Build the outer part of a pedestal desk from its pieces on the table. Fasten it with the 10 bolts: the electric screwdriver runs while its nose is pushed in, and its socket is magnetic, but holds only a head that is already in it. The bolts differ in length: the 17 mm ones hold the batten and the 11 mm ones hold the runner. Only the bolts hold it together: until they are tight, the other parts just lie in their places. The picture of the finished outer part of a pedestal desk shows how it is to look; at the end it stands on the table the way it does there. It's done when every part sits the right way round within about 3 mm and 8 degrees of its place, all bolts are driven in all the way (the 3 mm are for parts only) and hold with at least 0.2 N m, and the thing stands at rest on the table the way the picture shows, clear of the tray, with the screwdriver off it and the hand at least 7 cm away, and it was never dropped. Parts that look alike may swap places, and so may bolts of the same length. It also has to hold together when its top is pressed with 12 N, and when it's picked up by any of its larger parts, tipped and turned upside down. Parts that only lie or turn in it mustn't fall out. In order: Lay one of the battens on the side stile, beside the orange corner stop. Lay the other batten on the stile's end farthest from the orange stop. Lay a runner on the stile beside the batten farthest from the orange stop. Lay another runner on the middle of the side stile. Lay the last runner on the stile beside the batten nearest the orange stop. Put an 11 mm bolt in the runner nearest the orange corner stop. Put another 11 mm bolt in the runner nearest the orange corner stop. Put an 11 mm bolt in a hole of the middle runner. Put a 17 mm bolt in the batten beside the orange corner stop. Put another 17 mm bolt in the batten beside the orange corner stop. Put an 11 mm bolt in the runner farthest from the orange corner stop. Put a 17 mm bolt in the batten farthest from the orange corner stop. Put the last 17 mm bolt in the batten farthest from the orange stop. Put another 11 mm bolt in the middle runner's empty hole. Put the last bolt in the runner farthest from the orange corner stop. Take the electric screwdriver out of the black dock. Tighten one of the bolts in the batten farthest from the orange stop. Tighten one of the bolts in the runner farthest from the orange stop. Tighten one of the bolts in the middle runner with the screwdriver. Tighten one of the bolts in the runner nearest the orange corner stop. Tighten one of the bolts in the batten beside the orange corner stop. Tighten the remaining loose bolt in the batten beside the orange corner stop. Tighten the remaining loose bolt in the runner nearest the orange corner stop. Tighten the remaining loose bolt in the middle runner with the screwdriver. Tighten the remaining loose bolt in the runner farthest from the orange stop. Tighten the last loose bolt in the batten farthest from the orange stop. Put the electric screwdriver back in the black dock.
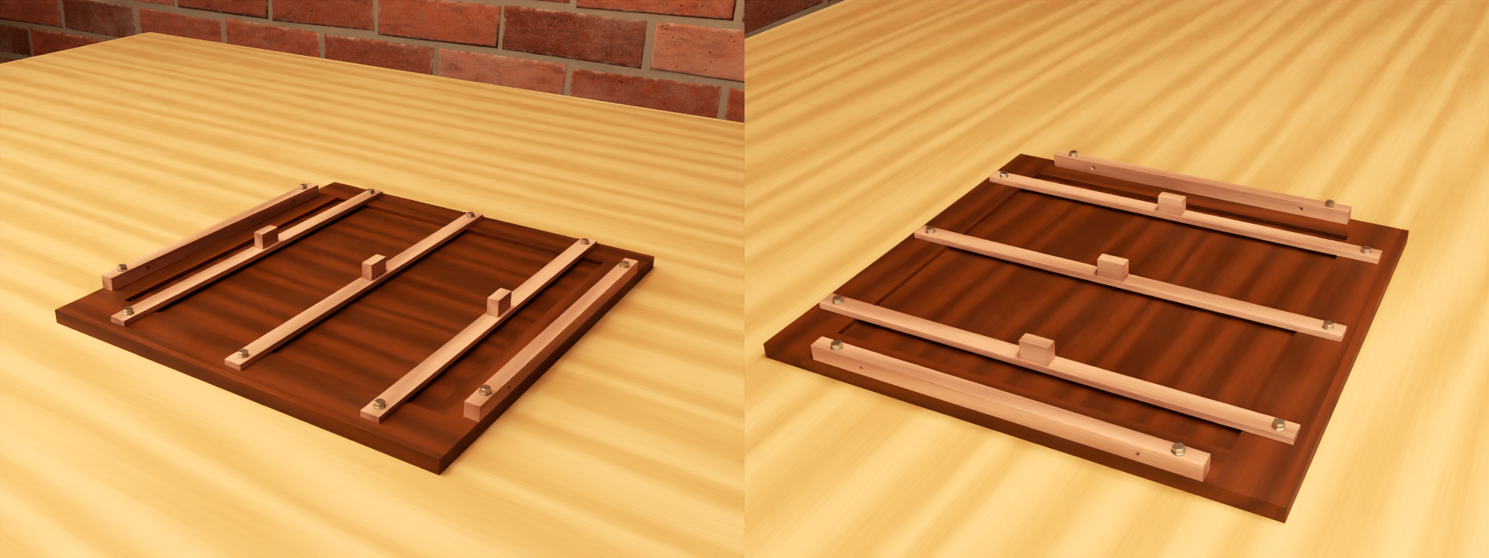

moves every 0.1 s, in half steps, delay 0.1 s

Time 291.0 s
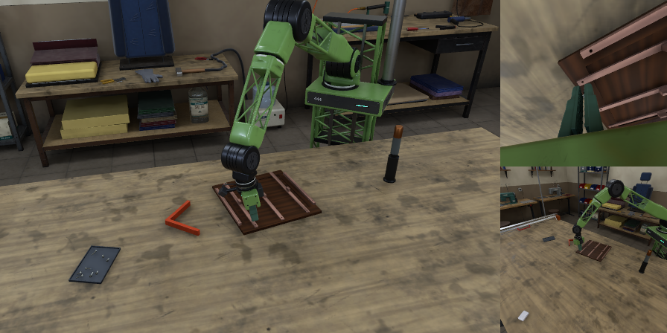C530 R500712523517598504482500598006e526563589

R496510498
R496510498
R497510500
R497510500
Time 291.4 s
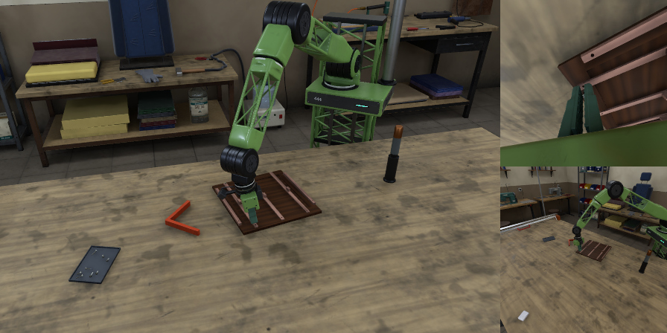C530 R499714523517598504482500598006e526565588

R499510498
R500508500
R500506500
R500504500
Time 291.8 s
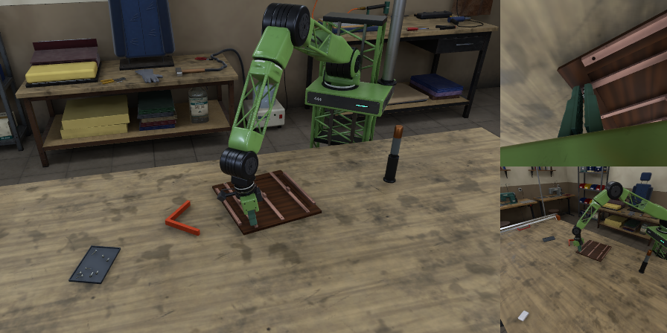C530 R499716523517598504482500598006e525566588

R500506500
R500506500
R500506500
R500506500
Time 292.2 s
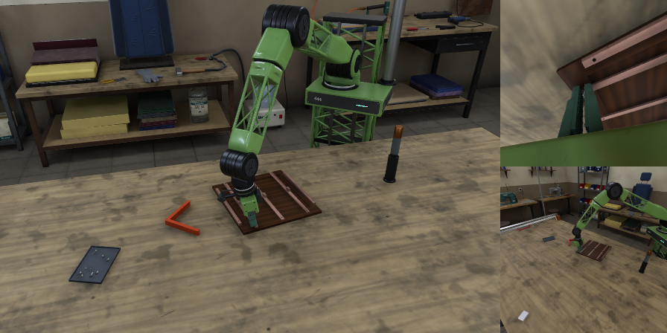C530 R499717523517598504482500598006e525567587

R500506500
R500504500
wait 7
R502504499
R503504500
R503504503
R501504504
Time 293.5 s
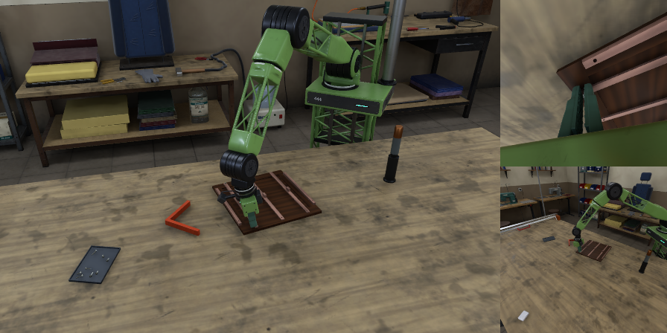C530 R499717523517598503482500598006e525568587

R498504504
R497504503
R497504500
R497504497
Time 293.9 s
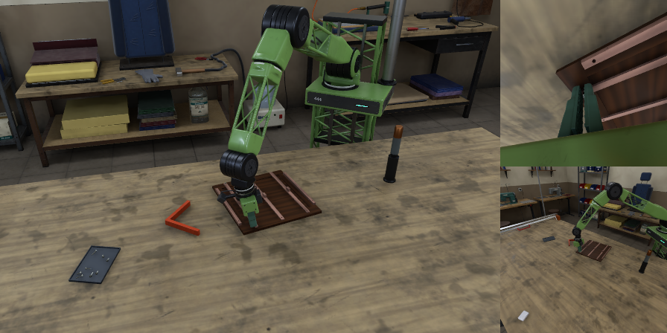C530 R499717523517598503482500598006e525568587

R500504497
R503502497
R504502499
R504502502
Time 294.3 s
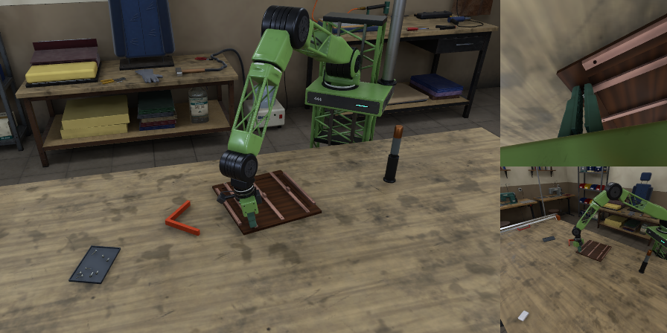C530 R499718523517598504482499598006e525568587

hold
R503504503
R501504502
hold
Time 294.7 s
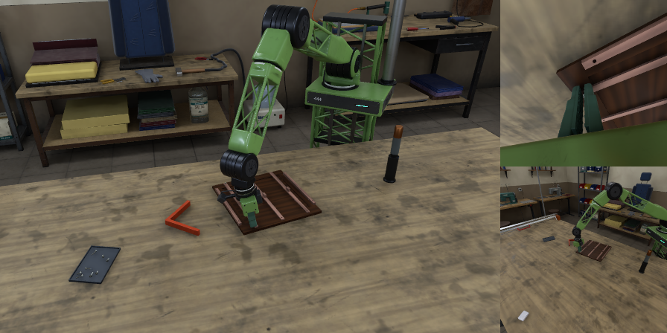C530 R499717523517599503482500598006e525568587

hold
hold
hold
hold
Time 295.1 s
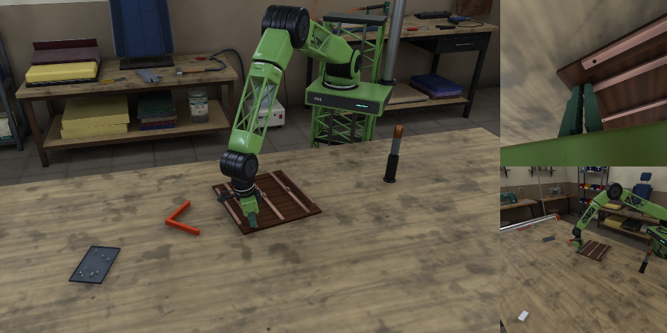C530 R499717523517598503482500598006e525568587

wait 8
R501504502500504500500
R501504502500512503500
R501504502501528504500
R501504502501544504500
R501504504501558504500
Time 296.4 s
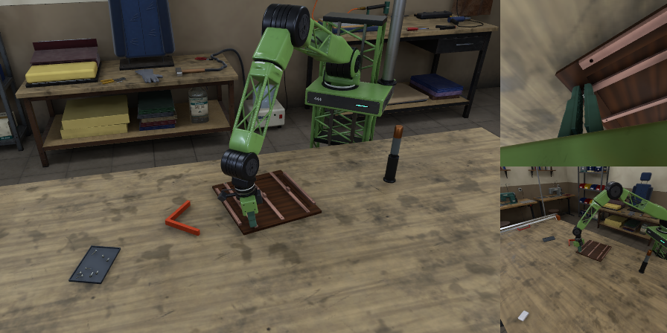C530 R499718523515599502492500600006e525567587

R501504504500568503500
R504504505500572503500
R504504505501572502500
R504504505502574499500
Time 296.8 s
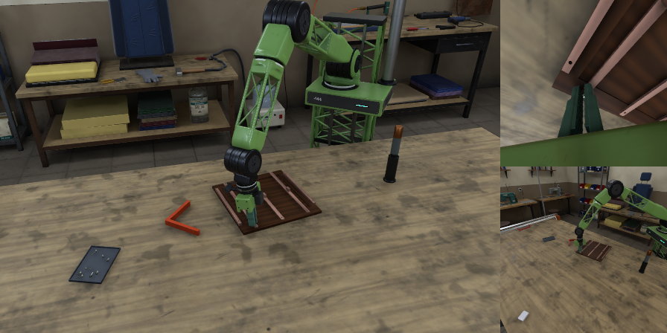C530 R499718523512599495538501592006e526563589

R504504505502574499500
R505504503502574499500
R505504503502574499500
R504504502502572499500
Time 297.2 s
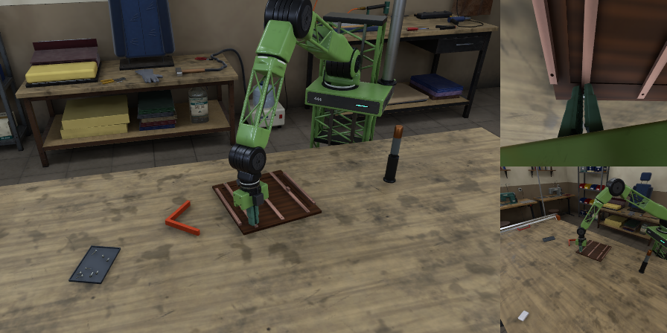C530 R499718524507599490580500560006e527561590

R506504500499570498500
R506504500499566498500
R506504500502564499500
R506504500502562499500
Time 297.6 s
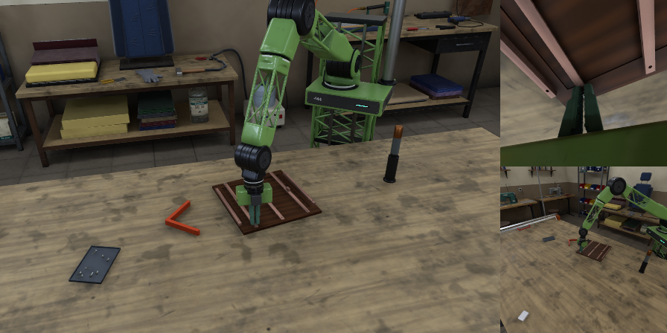C530 R499718524501599487599500513006e529559590

R504504499500562497500
R504504499499562498500
R504504499499560498500
R506504498499558498500
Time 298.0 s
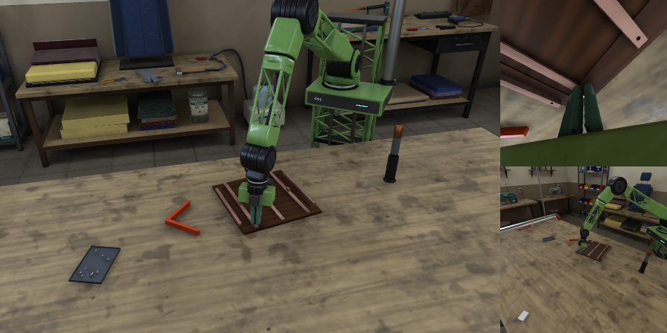C530 R500718524496599488595500468006e532558589

R503504497500556500500
R503504497497554503500
R503504497494550502500
R503504497494546502500
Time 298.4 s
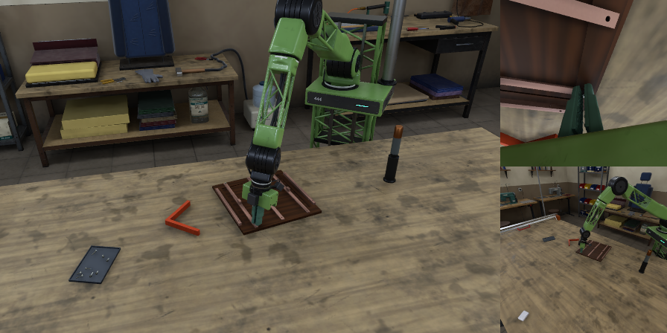C530 R500718524490599490574501432006e535558587

R503504497495546504500
R502504496497548505500
R502504496498552504500
R502504496498560501500
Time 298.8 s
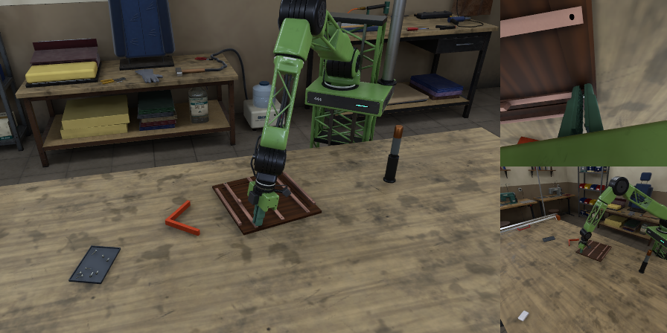C530 R500718524483598491546500411006e538558586

R500504497498568501500
R500504497498572501500
R500504497500572500500
R500504497499572498500
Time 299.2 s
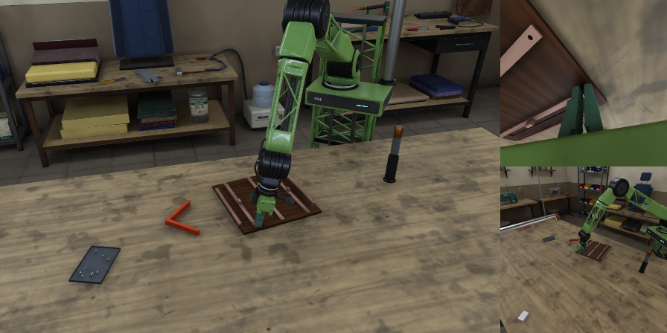C530 R500718523479598500500500400006e540560583

R500504497500574500500
R497504497500574500500
R497504497500572500500
R497504497498572501500
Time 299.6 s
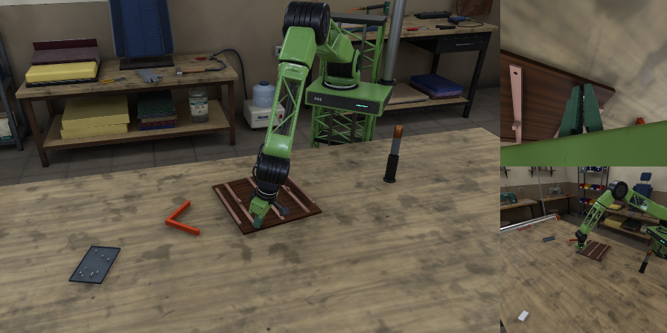C530 R500718523482598511448500415006e540565581

R497504497498574501500
R496502498498574501500
R496500498500574500500
R497498500500572500500
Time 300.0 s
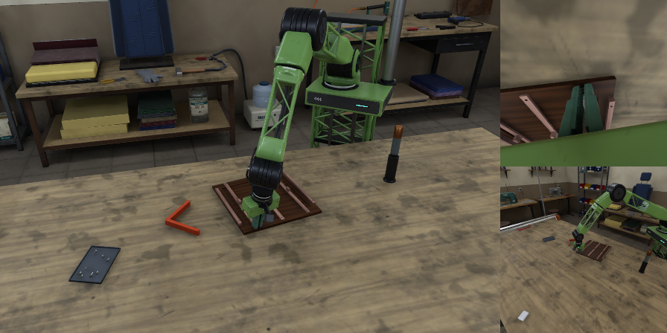C530 R500718523490598518411500454006e538569580

R497496500500570500500
R497496500500566500500
R499498498500558500500
R500498500500540500500
